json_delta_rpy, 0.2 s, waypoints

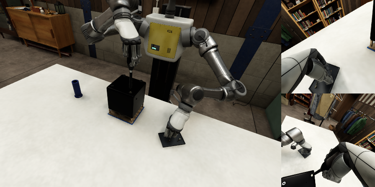R 655 36 352, -1 0 -100, 64 76 -1, 27, tips 15 27 134, 26 70 135, 7 70 135, -12 47 60. L 660 248 25, 1 -14 -99, -100 4 -1, 0, tips 19 -44 122, 20 -57 123, 7 -48 70, -11 -46 62. Base. Camera 1117 276 599, -73 -30 -62, -43 90 7

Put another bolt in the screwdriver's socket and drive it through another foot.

{"right": {"position": {"x": 0.6, "y": 0.0, "z": 0.8}, "grip": 0.12, "thumb": {"thumb_x": 3.0, "thumb_y": 30.0, "thumb_z": -10.0}, "index": {"index_x": -2.2, "index_y": -14.1, "index_z": -4.1}, "middle": {"middle_x": -0.7, "middle_y": -14.0, "middle_z": -6.1}, "ring": {"ring_x": 0.0, "ring_y": 0.1, "ring_z": 0.0}}, "left": {"position": {"x": -2.8, "y": -3.5, "z": 8.0}, "rotation": {"roll": -0.5, "pitch": -7.8, "yaw": -10.8}, "thumb": {"thumb_x": -1.0, "thumb_y": -5.0, "thumb_z": -2.0}, "index": {"index_x": 1.0, "index_y": 3.6, "index_z": -1.6}, "middle": {"middle_x": 0.0, "middle_y": -0.1, "middle_z": 0.0}, "ring": {"ring_x": 0.0, "ring_y": 0.0, "ring_z": -0.1}}}
